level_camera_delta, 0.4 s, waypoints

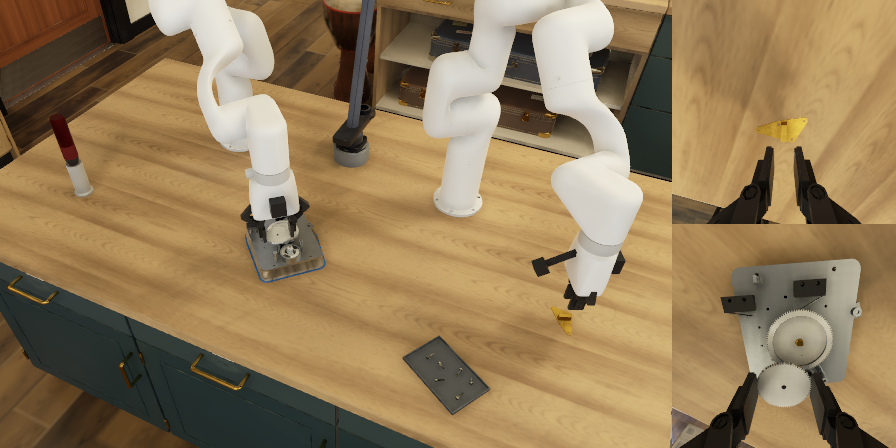R -128 875 937, 1 100 0, 96 0 27, 54. L 490 901 769, 0 100 0, 2 0 100, 21. Camera 1739, 0 68 74, 100 0 0

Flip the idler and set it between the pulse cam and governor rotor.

R500507500501500501491 L500500500
